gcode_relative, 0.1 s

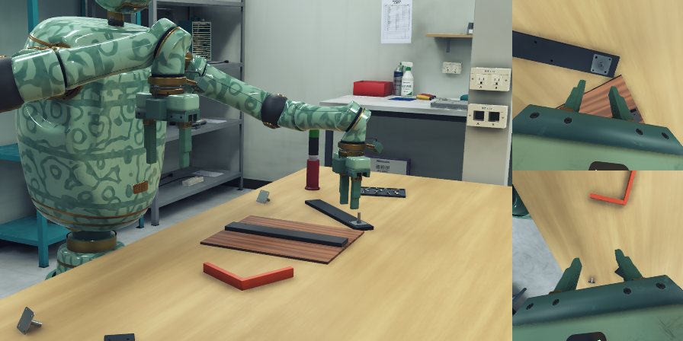R 438 -307 256, 0 -1 -100, 100 -3 0, 62. L 592 277 69, -1 -1 -100, 74 -67 0, 44. Base. Camera 1169 -1409 502, -44 88 -20, 89 45 2

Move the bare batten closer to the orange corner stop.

T1 G91 G1 X0.5 Y-1.1 Z-1.5 A0.0 B0.0 C0.3 S80.1
T2 G91 G1 X-0.3 Y0.0 Z1.7
